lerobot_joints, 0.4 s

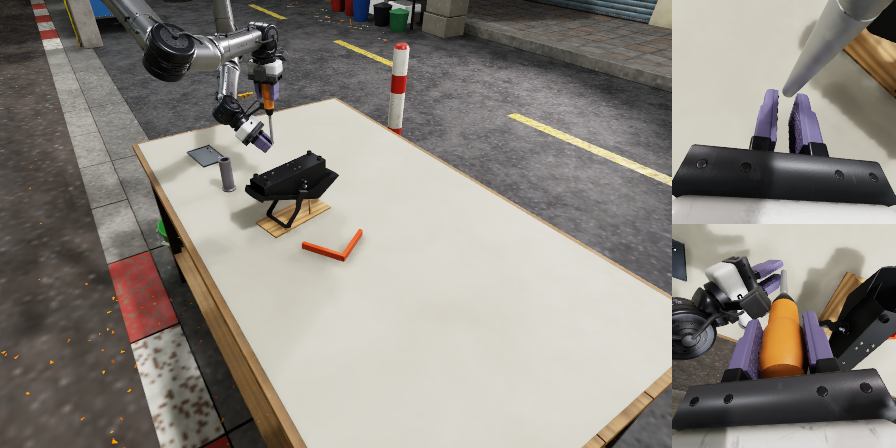R joints 52 11 -91 100 52 -88 -11, 361 49 302, 0 0 -100, 98 18 0, 37. L joints -2 8 -56 81 -48 -66 90, 342 45 123, 72 20 -66, 27 -96 0, 15. Torso joints 636. Base. Camera 1166 -1004 788, -37 70 -61, 88 47 0
{"right_j1.pos": 51.8, "right_j2.pos": 11.2, "right_j3.pos": -90.6, "right_j4.pos": 99.8, "right_j5.pos": 52.0, "right_j6.pos": -88.2, "right_j7.pos": -11.3, "right_grip.pos": 39, "left_j1.pos": -1.8, "left_j2.pos": 7.9, "left_j3.pos": -56.3, "left_j4.pos": 81.2, "left_j5.pos": -48.4, "left_j6.pos": -65.6, "left_j7.pos": 90.5, "left_grip.pos": 16, "t1.pos": 635.6, "forward.pos": 0.0, "left.pos": 0.0, "turn_left.pos": 0.0}

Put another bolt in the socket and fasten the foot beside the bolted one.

{"right_j1.pos": 52.5, "right_j2.pos": 11.7, "right_j3.pos": -90.1, "right_j4.pos": 101.1, "right_j5.pos": 52.7, "right_j6.pos": -89.1, "right_j7.pos": -11.0, "right_grip.pos": 0, "left_j1.pos": -3.0, "left_j2.pos": 8.1, "left_j3.pos": -56.9, "left_j4.pos": 82.0, "left_j5.pos": -49.4, "left_j6.pos": -65.9, "left_j7.pos": 90.8, "left_grip.pos": 30, "t1.pos": 635.7, "forward.pos": 0.0, "left.pos": 0.0, "turn_left.pos": 0.0}
